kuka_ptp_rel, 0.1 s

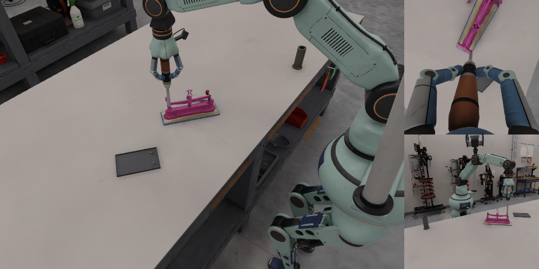R joints -16 41 59 -4 70 -124, 600 171 228, 2 -1 -100, -78 62 -2, 23, tips 0 -25 144, 14 7 142, -15 7 142. Torso joints 253. Base. Camera -11 782 836, 41 -55 -73, -80 -60 -1

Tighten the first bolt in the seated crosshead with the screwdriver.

PTP_REL {A1 0.01, A2 0.17, A3 0.12, A4 0.00, A5 -0.29, A6 0.01}
GRIP(7.4)
